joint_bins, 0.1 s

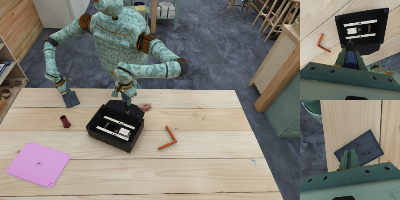R joints 58 52 -75 101 109 -90 -60, 398 -230 39, -21 24 -95, 77 64 0, 7. L joints 114 62 -94 111 141 -120 75, 444 310 320, 0 0 -100, -26 -97 0, 27. Torso joints 321. Base. Camera 966 694 1083, -59 -28 -76, -47 88 4

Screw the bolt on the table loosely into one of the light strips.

126 127 128 126 126 130 126 20 128 128 128 128 128 128 128 1 128 128 128 128
